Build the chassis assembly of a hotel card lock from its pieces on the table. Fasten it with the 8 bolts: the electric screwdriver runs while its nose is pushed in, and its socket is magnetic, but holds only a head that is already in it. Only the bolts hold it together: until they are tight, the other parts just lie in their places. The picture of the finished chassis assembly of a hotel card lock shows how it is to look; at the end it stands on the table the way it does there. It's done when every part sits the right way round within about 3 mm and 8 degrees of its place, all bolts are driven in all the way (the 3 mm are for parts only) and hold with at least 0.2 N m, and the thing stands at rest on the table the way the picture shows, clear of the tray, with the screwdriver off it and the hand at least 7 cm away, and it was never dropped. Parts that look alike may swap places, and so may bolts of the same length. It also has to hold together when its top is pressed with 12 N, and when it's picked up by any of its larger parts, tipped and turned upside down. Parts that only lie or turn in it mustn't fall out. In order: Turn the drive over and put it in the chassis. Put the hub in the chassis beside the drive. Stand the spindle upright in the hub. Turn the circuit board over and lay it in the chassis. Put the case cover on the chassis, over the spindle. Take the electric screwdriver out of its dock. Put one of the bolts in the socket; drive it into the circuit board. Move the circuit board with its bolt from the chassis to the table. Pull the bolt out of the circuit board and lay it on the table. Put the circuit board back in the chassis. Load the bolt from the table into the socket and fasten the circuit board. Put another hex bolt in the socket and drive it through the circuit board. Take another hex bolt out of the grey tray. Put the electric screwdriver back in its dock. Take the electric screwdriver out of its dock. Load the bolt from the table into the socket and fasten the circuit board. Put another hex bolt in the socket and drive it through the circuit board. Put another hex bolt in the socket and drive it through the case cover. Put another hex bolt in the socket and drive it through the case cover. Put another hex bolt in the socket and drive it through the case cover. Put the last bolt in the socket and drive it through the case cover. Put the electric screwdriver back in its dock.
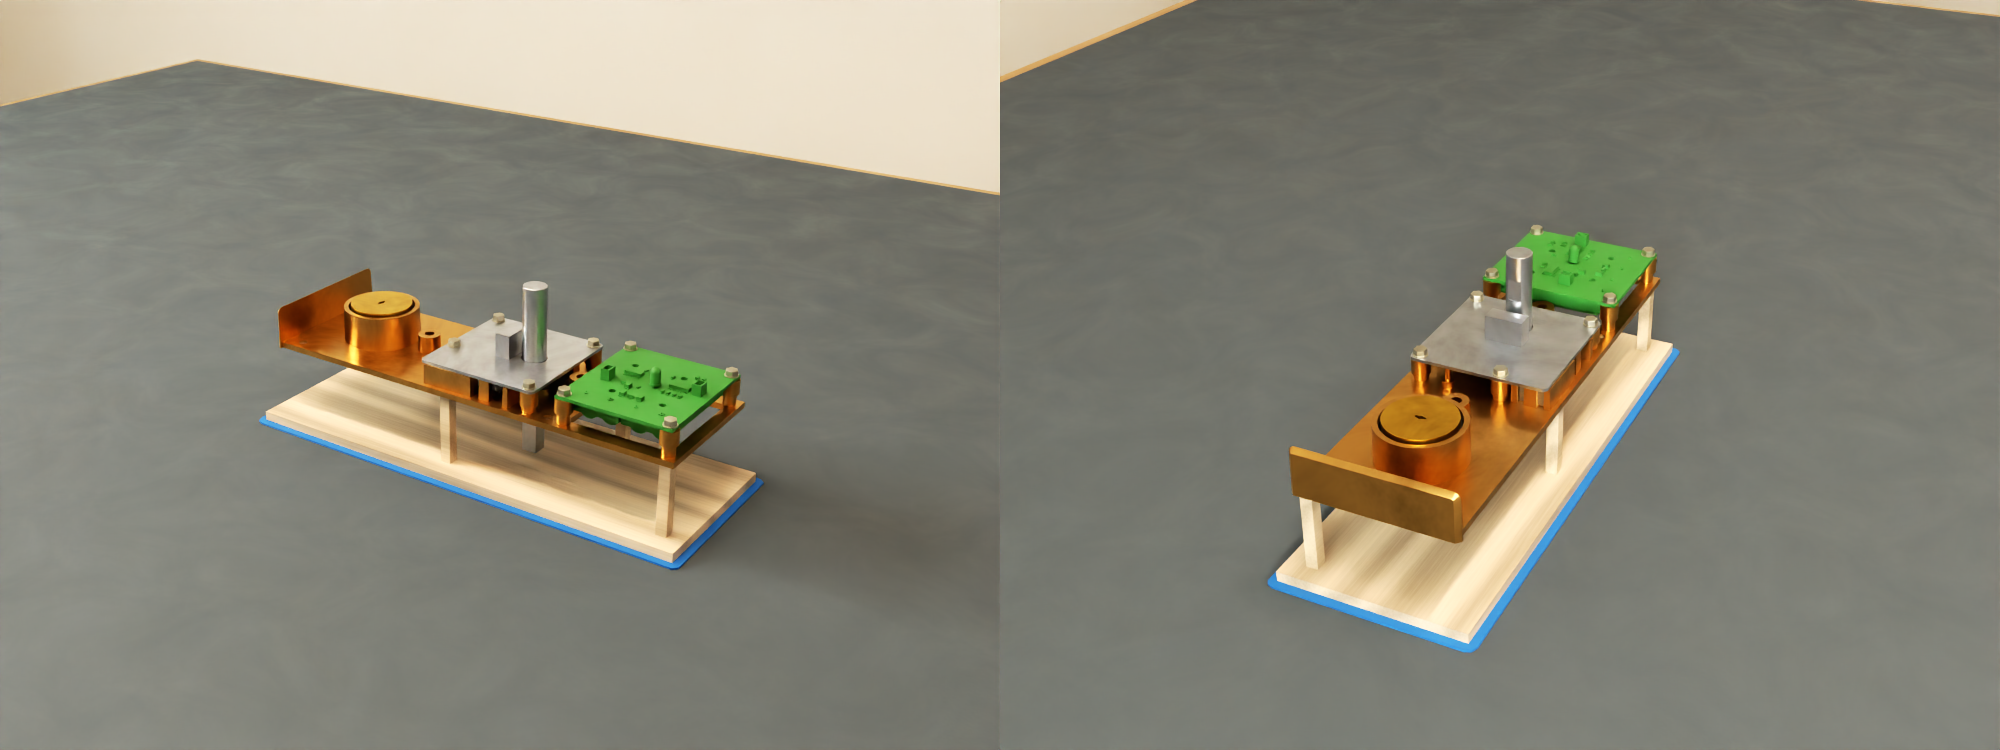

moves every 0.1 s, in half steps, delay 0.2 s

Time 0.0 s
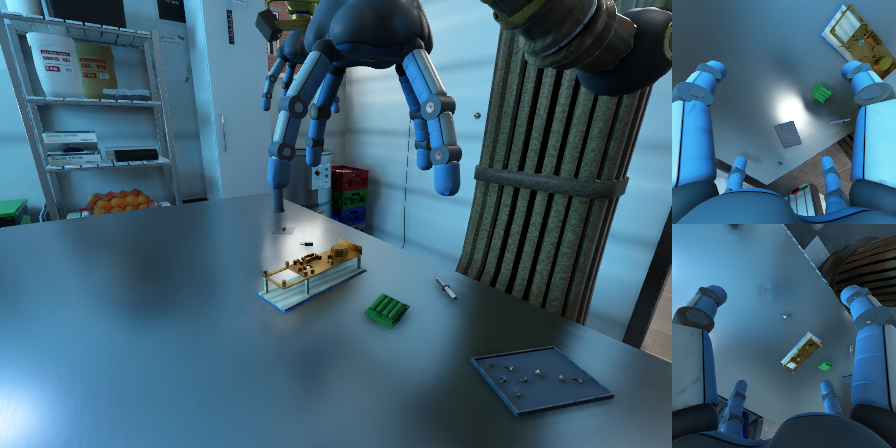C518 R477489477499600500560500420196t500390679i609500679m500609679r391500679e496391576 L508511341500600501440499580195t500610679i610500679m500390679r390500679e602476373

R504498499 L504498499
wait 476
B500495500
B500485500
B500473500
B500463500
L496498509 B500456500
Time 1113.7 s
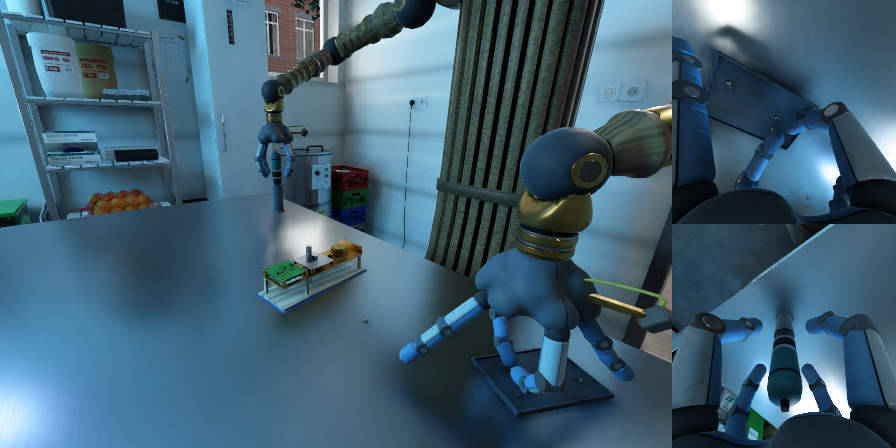C518 R443548549501600501438501422090t500445679i554500679m500555679r445500679e497430624 L563581337499600499493499400008t500514663i640500663m500486663r354500658e659471343

R502510500
hold
hold
hold
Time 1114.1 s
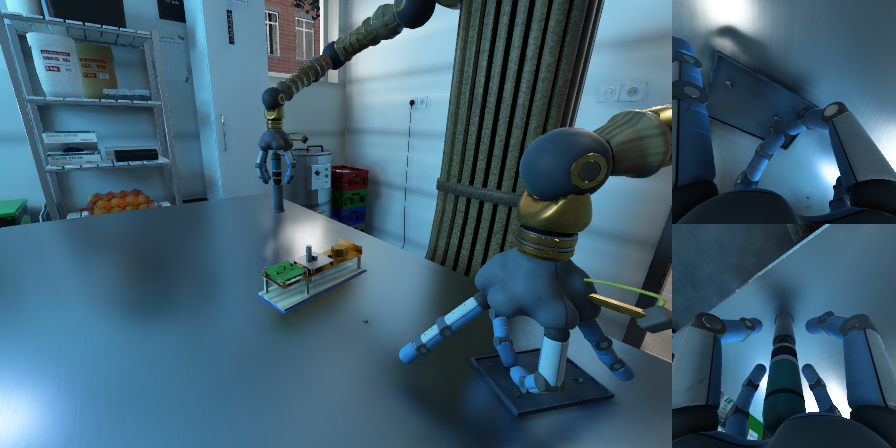C518 R443552549500600501438501422090t500445679i554500679m500555679r445500679e497433623 L563580337499600499493499400008t500514663i640500663m500486663r354500658e659471343

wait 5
R502502502
R502506502
R504508499
R502510500
R502510500
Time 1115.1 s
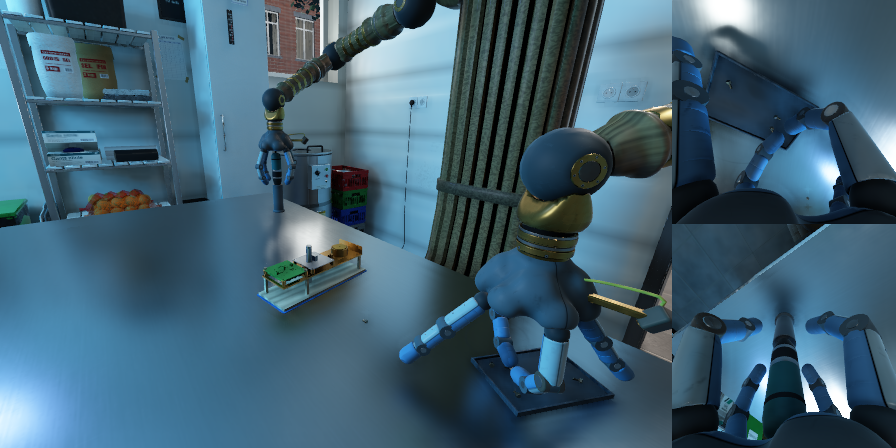C518 R443553549500600501438501422090t500445679i554500679m500555679r445500679e497433623 L563580337499600499493499400008t500514663i640500663m500486663r354500658e659471343

R502510502
R502498502
hold
hold
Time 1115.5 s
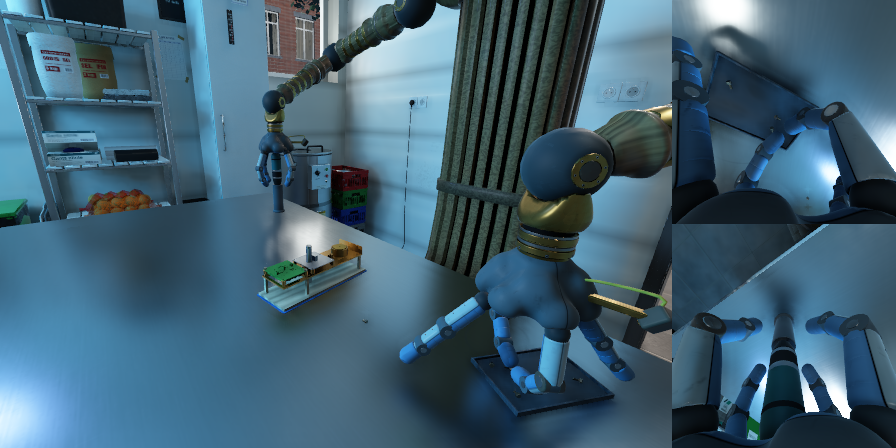C518 R443554549500600501438501422090t500445679i554500679m500555679r445500679e497434623 L563581336499600499493499400008t500514663i640500663m500486663r354500658e659471343

hold
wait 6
Rt500504500i497500500m500497500r503500500
Rt500510500i491500500m500491500r508500500
Rt500513500i488500500m500488500r512500500
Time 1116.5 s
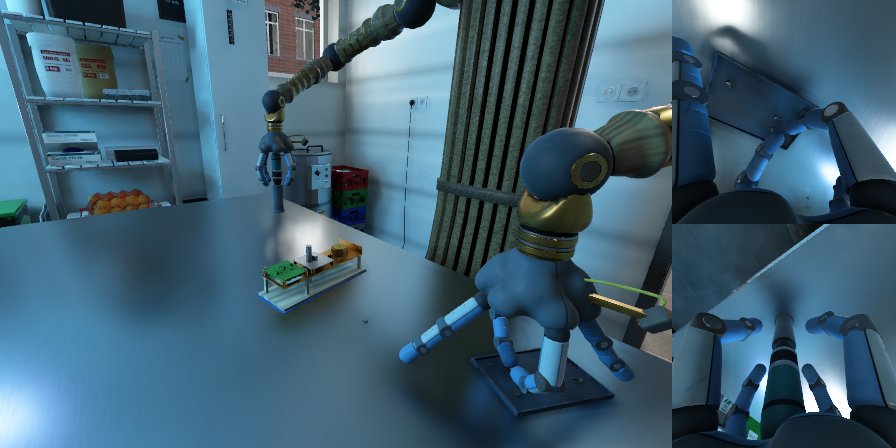C518 R443554549500600501438501422090t500446679i554500679m500555679r445500679e497434623 L563580337499600499493499400008t500514663i640500663m500486663r354500658e659471343

Rt500513500i488500500m500488500r512500500
Rt500513500i488500500m500488500r512500500
Rt500511500i488500500m500488500r512500500
Rt500506500i490500500m500489500r511500500
